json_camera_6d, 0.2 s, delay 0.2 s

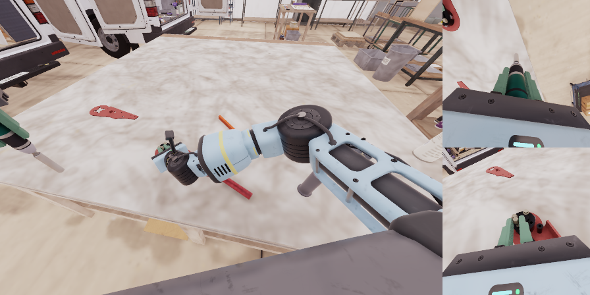R -226 6 573, -59 -26 76, 76 -49 42, 13. L -496 -25 347, 0 66 75, -74 50 -44, 30. Base. Head -10 49. Camera 493, 0 -65 -76
{"right": {"position": [-0.226, 0.006, 0.573], "rotation": [-0.265, -0.831, -0.489, 0.763, -0.491, 0.420], "gripper": 0.013}, "left": {"position": [-0.496, -0.025, 0.347], "rotation": [0.670, 0.558, -0.490, -0.742, 0.504, -0.441], "gripper": 0.030}, "base": [0.000, 0.000, 0.000], "head": [-0.176, 0.857]}

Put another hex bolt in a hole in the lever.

{"right": {"position": [-0.224, 0.009, 0.575], "rotation": [-0.265, -0.831, -0.490, 0.763, -0.491, 0.420], "gripper": 0.000}, "left": {"position": [-0.495, -0.025, 0.346], "rotation": [0.670, 0.558, -0.489, -0.743, 0.504, -0.441], "gripper": 0.000}, "base": [0.000, 0.000, 0.000], "head": [-0.175, 0.857]}
